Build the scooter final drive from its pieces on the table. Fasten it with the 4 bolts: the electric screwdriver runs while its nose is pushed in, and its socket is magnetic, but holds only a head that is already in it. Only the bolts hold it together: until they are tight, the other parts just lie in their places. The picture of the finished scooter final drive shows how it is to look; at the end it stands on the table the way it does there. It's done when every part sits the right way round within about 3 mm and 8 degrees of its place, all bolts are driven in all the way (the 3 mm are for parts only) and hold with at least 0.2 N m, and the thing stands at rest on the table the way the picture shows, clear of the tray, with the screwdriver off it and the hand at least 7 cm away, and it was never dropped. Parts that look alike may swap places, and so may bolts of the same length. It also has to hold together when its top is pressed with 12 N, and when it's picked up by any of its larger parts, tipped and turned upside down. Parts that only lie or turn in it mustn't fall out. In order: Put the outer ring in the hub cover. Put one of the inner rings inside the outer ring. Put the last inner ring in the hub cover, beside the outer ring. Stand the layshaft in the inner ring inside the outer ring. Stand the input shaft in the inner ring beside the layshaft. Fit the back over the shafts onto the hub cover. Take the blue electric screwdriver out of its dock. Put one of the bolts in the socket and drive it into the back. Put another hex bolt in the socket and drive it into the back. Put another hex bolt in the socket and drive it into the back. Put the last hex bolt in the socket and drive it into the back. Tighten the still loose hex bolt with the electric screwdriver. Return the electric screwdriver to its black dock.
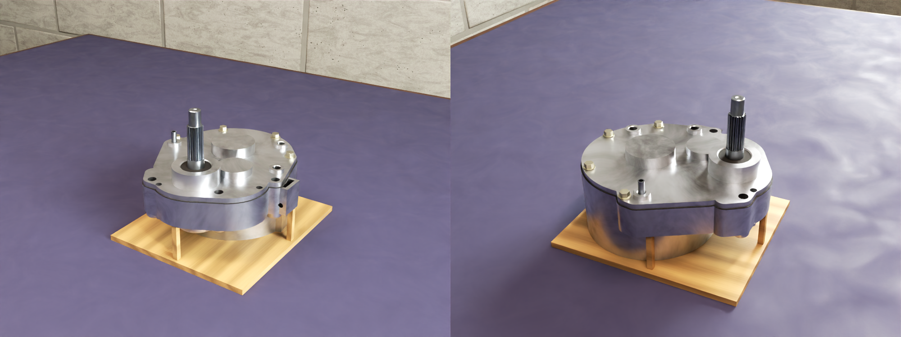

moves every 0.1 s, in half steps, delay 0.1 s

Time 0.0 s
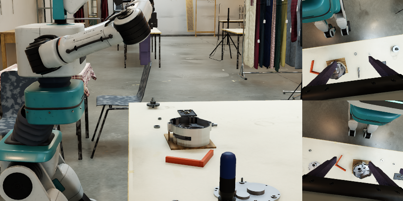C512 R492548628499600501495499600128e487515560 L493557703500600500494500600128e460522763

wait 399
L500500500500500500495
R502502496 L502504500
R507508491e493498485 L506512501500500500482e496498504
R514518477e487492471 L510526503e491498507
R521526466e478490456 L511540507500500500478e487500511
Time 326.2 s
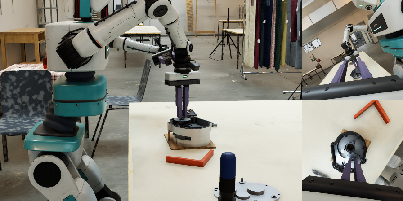C512 R528607664500600498407499463012e503498609 L518558727505500400406534495040e441542806

hold
hold
hold
hold
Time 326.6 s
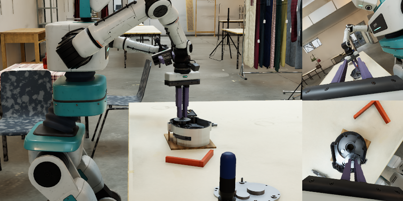C512 R528607664500600498407499463012e503498609 L518558727505500400406534495040e441542806

hold
hold
hold
hold
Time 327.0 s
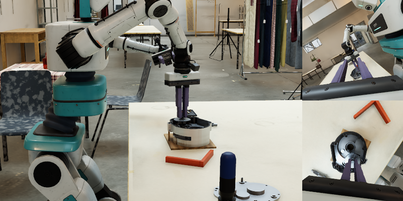C512 R528607664500600498407499463012e503498609 L518558727505500400406534495040e441542806

hold
hold
hold
hold
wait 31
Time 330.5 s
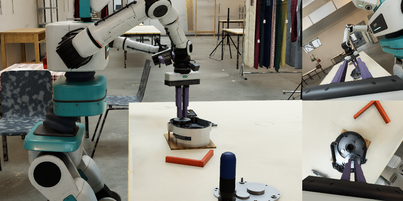C512 R528607664500600498407499463012e503498609 L518558727505500400406534495040e441542806

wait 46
R500500500
hold
R500502500
R500506500
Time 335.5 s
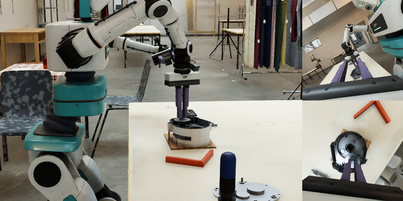C512 R528607664500600498407499463012e503498609 L518558727505500400406534495040e441542806

R500508500
R500508500
R500506500
hold
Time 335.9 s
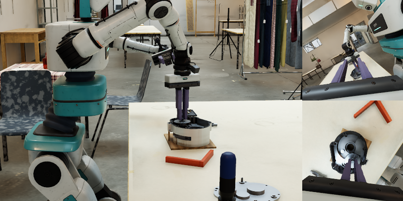C512 R528610664500600498407499463012e503500609 L518558727505500400406534495040e441542806

R498500500
hold
R500498500
hold
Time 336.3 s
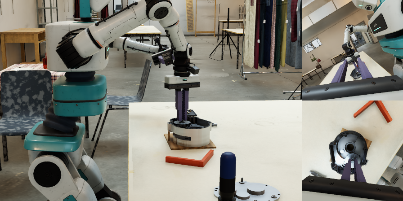C512 R528610664500600498407499463012e504500609 L518558727505500400406534495040e441542806

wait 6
R500500500
hold
R500502500
R498504498
R498506498
hold
R500508500
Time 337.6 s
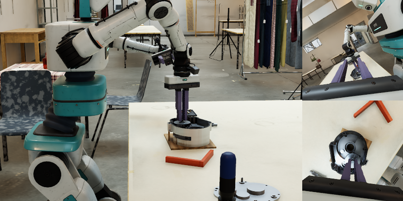C512 R528610664500600498407500463012e504500609 L518558727505500400406534495040e441542806

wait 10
L500500500
R498506500
R500502500
R500496500500500502506
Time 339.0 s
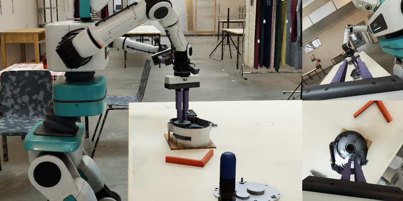C512 R528610664500600498407500463012e504500609 L518558727505500400406534495040e441542806

hold
R500496500500500500515
hold
R500500500500500500486
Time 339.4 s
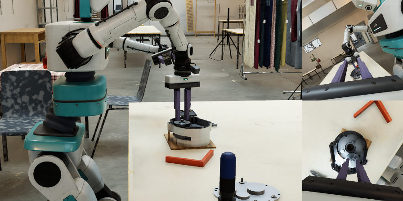C512 R528610664499600498407499463027e504500609 L518557727505500400406534495040e441542806

hold
hold
hold
hold
hold
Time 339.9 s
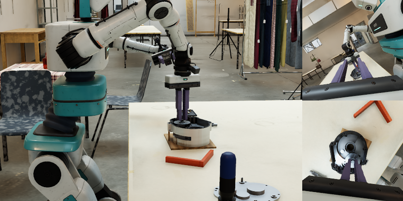C512 R528610664499600498407499463013e504500609 L518558727505500400406534495040e441542806

R500500500500500500504
hold
R500500500500500500507
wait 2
R500496500
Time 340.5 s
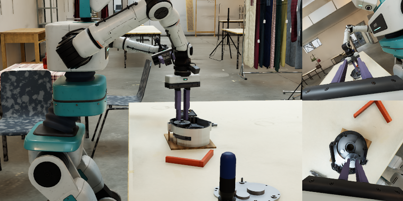C512 R528610664499600498407499463020e504500609 L518558727505500400406534495040e441542806

R500490502
R497480506
R497470510
R495464512
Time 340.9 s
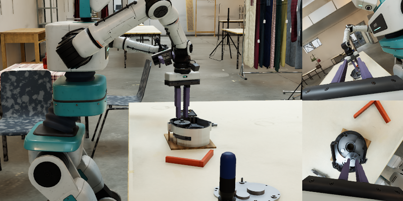C512 R528606665499600498407499463020e503499609 L518558727505500400406534495040e441542806

R495462512
R497468510
R495480506
R498490502
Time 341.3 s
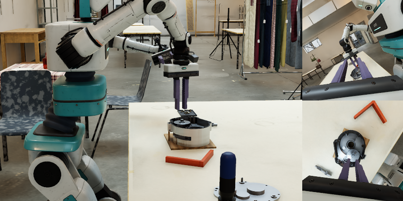C512 R527599667499600498407499463020e501495609 L518558727505500400406534495040e441542806

hold
R500500500
hold
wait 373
B507500500
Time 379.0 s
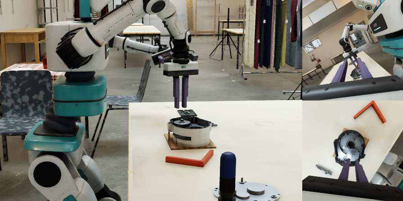C512 R527598668499600498407499463020e500495609 L518558727505500400406534495040e441542806

B522500500
B537500500
B546500500
B546500501
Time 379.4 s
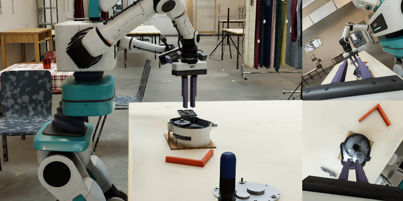C512 R541598668499600498407499463020e514495610 L532558728505500400406534495040e455542807

B539500501
B524500500
hold
hold
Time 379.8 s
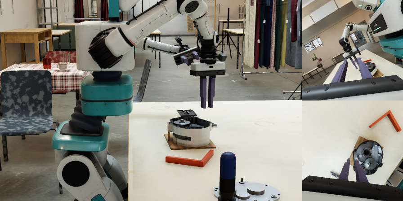C512 R553599669499600498407498463020e526495610 L544558729505500400406534495040e467542807

hold
hold
hold
hold
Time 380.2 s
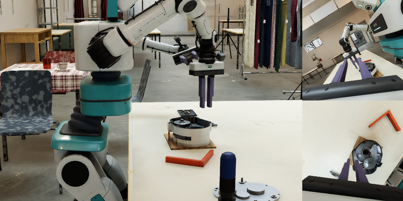C512 R552598669499600498407499463020e525495610 L543558729505500400406534495040e466542807

hold
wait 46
R500500498
R503500490 L502502498502502504500
R506500476 L504502496503502508500
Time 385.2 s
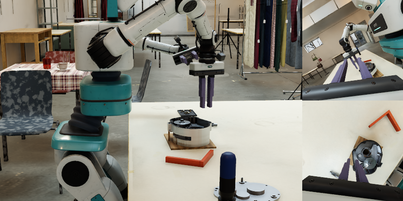C512 R552598669499600498407499463020e526495610 L543558729505500400406534495040e466542807

R512500459 L507504493507504513500
R515498443 L507508489510506517500
R521498428e501516428 L511512485514506521500
R526500418e504534410 L515514485516506526500
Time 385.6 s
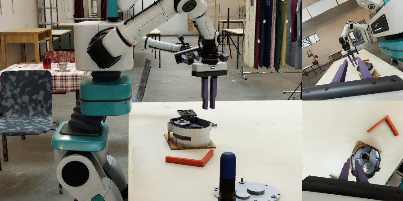C512 R555598658499600498407499463020e525496598 L544559727501506400403523500040e471542807

R526502412e499540407 L515518485517508530500
R527504410e492540413 L513520485517508530503
R525508408e485538420 L511522485517506530500
R525512408e483540424 L511524485519504528500
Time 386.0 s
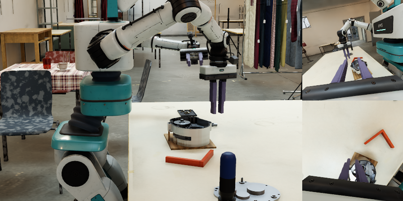C512 R560598641499600499407499463020e524502583 L547563724494517402400504507040e477543805

R525512410 L511526485519504528500
R524514414e479532446 L511526487519502528503
R523514428 L511526491521502528495
R519514444 L509526493521502528500
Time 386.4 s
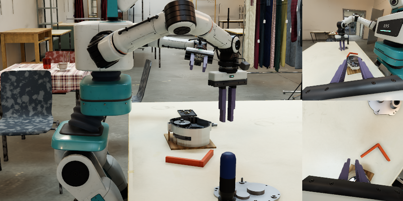C512 R566602620499600499407499463020e519512566 L550569720485530406403478508043e488542801

R512512463 L509528493522500526500
R506508480e497516488 L507528493524498526500
L505530494524498526500
R500502498 L507528495524498524500
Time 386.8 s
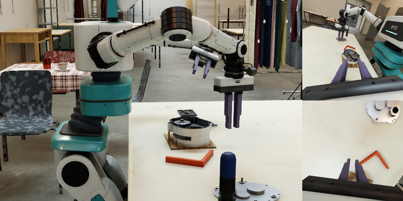C512 R568603613499600498407499463020e518514563 L551575719478541411409459504038e493541798

L507528495524498524500
L507526495526496525503
L507528495526496525500
L507528495526496523500e532482475
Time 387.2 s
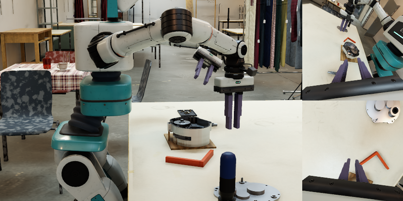C512 R568604612499600498407499463020e518515563 L553582718470553421420441491040e502538792

Re500500500 L507528493526494523495
R500500500 L507530493526494521500e531486473
L507530495528494521500
L507526495528492519504
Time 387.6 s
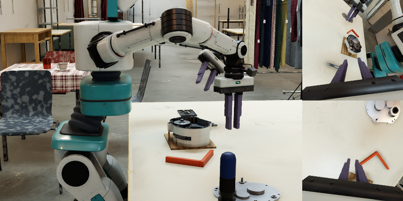C512 R568604612499600498407499463020e518514563 L554588717463560429430432478041e507536788

L504530496528492519500
L506528497528492519500
L506526497529490517500
L504528496529490515500
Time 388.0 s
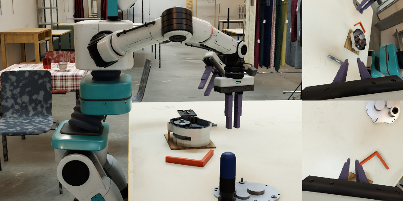C512 R568604613499600498407499463020e518514563 L555594716457569441443429459035e514534781

L506528497529490515500
L509528495531490515500
L506528497531488515500
L506528497531488513500
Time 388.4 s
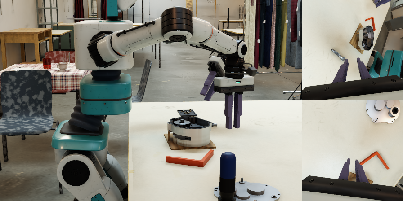C512 R568604613499600498407499463020e518514563 L557601715453575454455434439035e519533773

L506526497531488511500
L506526497531488511500
L506526497531488509500
L506526499531488507500
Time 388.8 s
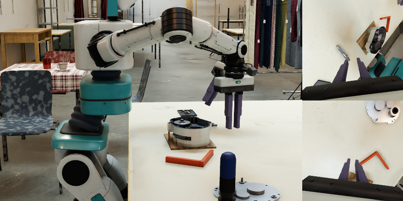C512 R568604613499600498407499463020e518514563 L558607715449580468468447421035e525532764

L506526499531488507500
L506526499531488507500
L506528501532488505500
L508528501532486503500
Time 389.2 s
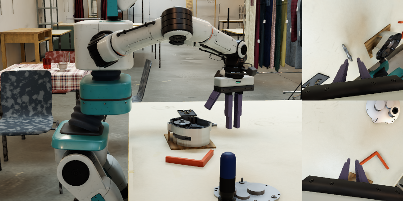C512 R568604613499600498407499463020e518514563 L559613715446583484480469407035e529534752

L508526499532486503500
L510524497530488503500
L508520497526490502500
L504514498520492500500
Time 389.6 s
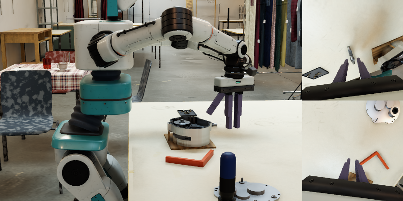C512 R568604613499600498407499463020e518514563 L561618715445584497489489401035e531537743

L502508500512496499500
L502504500508498501500
hold
hold
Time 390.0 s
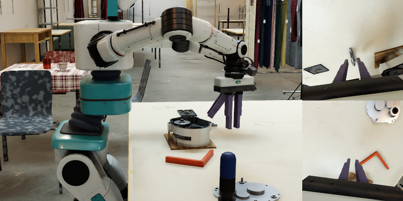C512 R568604613499600498407499463020e518514563 L562620715444583504493500400035e532539737

hold
L500500500
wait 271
L496504500
L492508501500500500503
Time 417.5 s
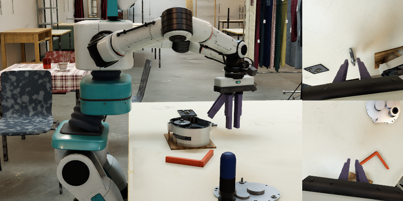C512 R568604613499600498407499463020e518514563 L561620715444583504493500400035e532540737

L488514503e499490514
L484520502500500498497
L484524502500498500500
L484526504
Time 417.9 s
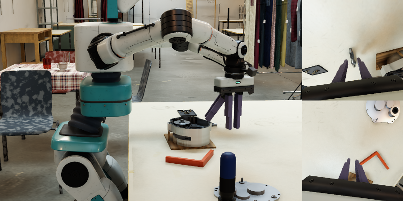C512 R568604613499600498407499463020e518515563 L558624715445583504494500400038e532538740

L484528504
L488522501
L492514499e497510514
Re502498500 L496508502
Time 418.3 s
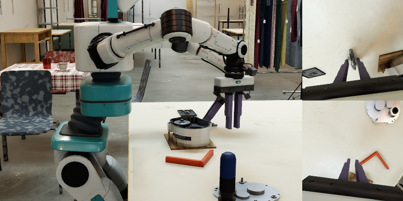C512 R568604613499600498407499463020e517516563 L555629716445583503494500400032e531541743

Le497504508
Re504492500
L498502500500500500500e500504504
L500498498500500498494
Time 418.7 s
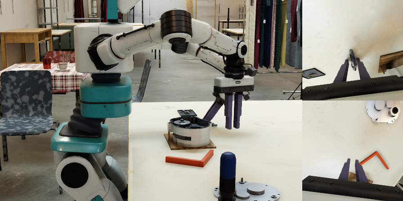C512 R568603613499600498407499463020e518515563 L555629716445583504494500400032e531541743

hold
L502498500500500500500
L500500500500500500504
hold
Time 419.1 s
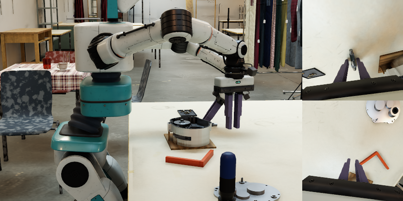C512 R568604613499600498407499463020e518515563 L555630716445584504494500400026e531541744

hold
L502500502500500500494
hold
L500500500
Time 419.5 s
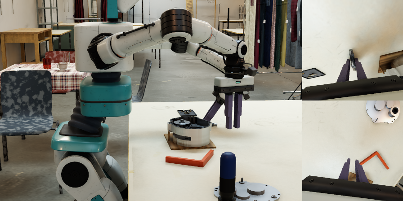C512 R568604613499600498407499463020e518515563 L555630716445584504494500400020e531541744

L498500498500500500496
hold
L500500500
L500500500500500502492
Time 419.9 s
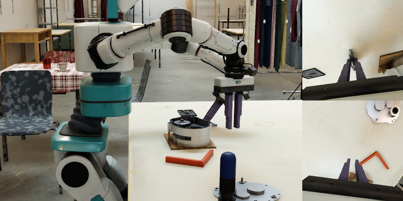C512 R568604613499600498407499463020e518515563 L555630716445584504494500400017e531541744

L500500500500500500492
L500500500500500500492
hold
hold
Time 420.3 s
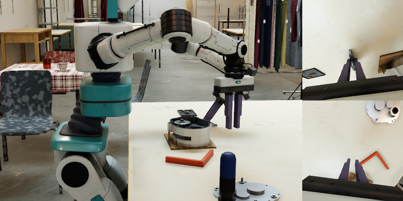C512 R568604613499600498407499463020e518515563 L555630716445583504494500400016e531541744

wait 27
L500498500
L500492500
L500486500496502498500
L500480498492504497500
L500474498488508495500
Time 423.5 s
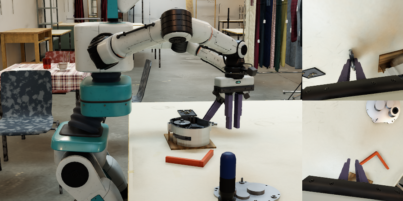C512 R568604613499600498407499463020e518515563 L555628716446584503493499400016e531540745

L502470496485510493500
L502470498481512488500
L500474496477516488500
L501472494475518486500
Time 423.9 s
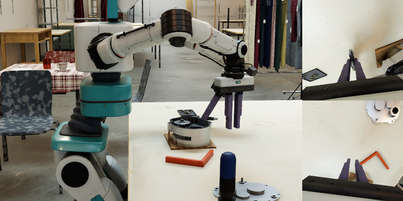C512 R568604613499600498407499463020e518515563 L556623715451587497486489402016e529534753

L501472492473518485500
L501470490473516485500
L501472490473516487500
L501472490473518485500
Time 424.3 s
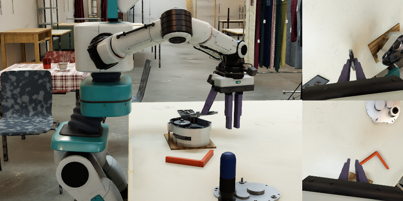C512 R568604613499600498407499463020e518515563 L556617713461591486470473408016e524529764

L499472488475518486500
L499472488475518486500
L499472488473518485500
L497472488473518485500
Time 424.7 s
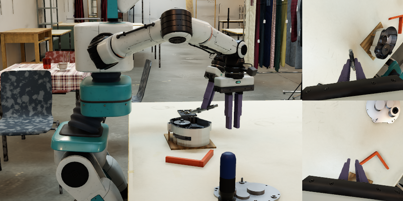C512 R568604613499600498407499463020e518515563 L556611710468591473454460420016e519528773

L493472487473516487500
L493472487473516485500
L493474487473518485500
L492476483475518486500
